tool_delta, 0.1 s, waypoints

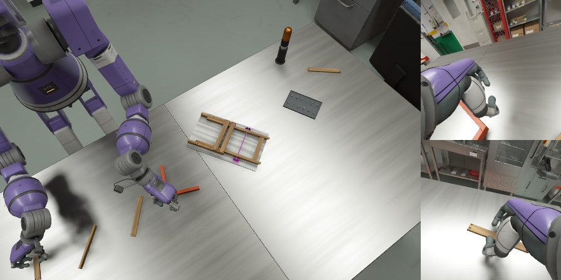R -641 1087 76, 11 94 -32, -94 -1 -33, 16, tips 17 25 106, 17 69 108, 6 44 74, -10 41 66. L -183 1028 254, 7 96 -27, -91 17 37, 15, tips 17 -26 106, 17 -68 108, 6 -43 75, -10 -40 66. Base. Camera 1100, -3 89 45, 100 3 0

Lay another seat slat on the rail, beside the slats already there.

R503500503501501500501t500500500i501500499m500500499r500500500 L500499501500500500501t500500500i500500500m500500499r500500499 B500500500
